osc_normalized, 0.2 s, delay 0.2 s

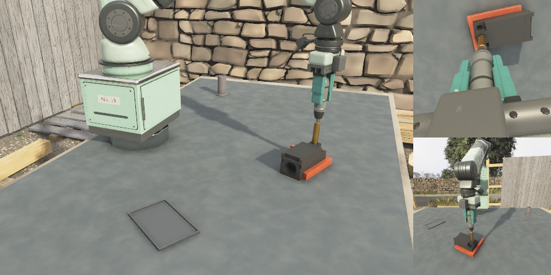R 562 36 196, -1 0 -100, -40 -92 1, 31. Camera 638 -919 476, -36 84 -40, 92 39 -1

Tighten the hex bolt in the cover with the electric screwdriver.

[0.000, 0.000, -0.026, 0.000, 0.000, 0.000, 0.56]
